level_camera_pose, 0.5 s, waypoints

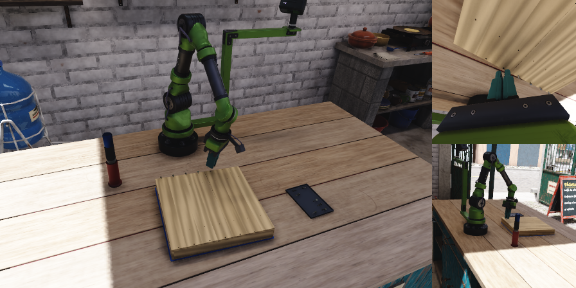R 16 670 902, -18 98 10, -47 0 -88, 6. Camera 751, 3 55 84, 100 -5 0
R504667475482598510453500412006

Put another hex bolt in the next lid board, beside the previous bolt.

R505669475481598510453500412000
